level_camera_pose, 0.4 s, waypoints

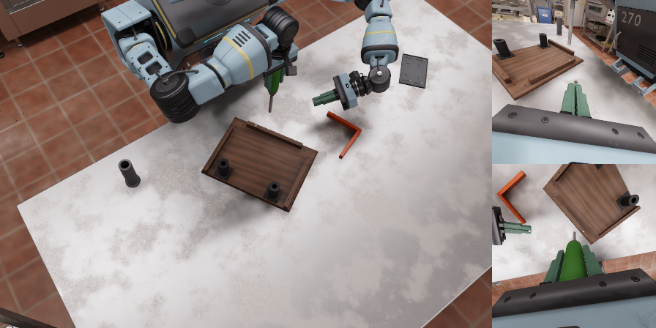R 88 938 789, -1 100 0, -82 -1 -58, 34. L 241 1105 846, -93 34 -17, -15 7 99, 2. Base. Camera 1961, 1 88 48, 100 -1 0
R522735447499600500418499442034 L560776461407534483485507599002 B500500500

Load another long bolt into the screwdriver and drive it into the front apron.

R534726447500600500418500442000 L541774451404512475475502597000
